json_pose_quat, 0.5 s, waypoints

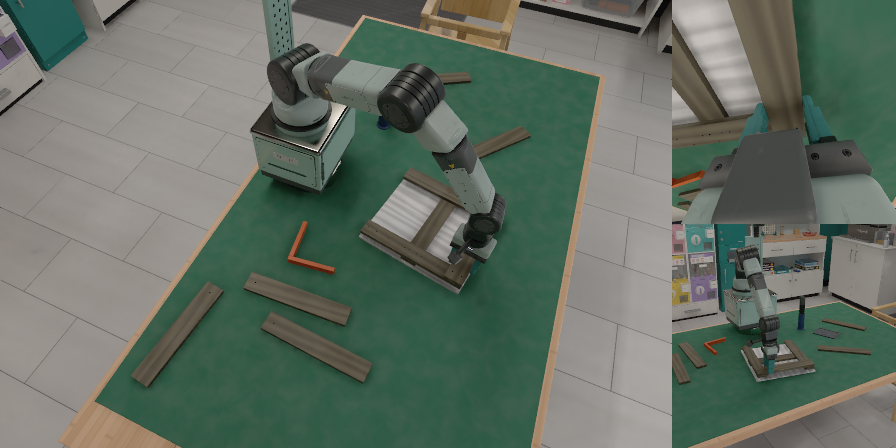R 530 -168 50, 0 0 -100, 98 -18 0, 51. Camera 463 -848 1108, -23 51 -83, 91 41 0
{"arm": {"position": [0.530, -0.168, 0.050], "rotation": [0.001, -0.770, -0.638, 0.001], "gripper": 0.051}}

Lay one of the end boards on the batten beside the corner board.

{"arm": {"position": [0.530, -0.168, 0.056], "gripper": 0.066}}
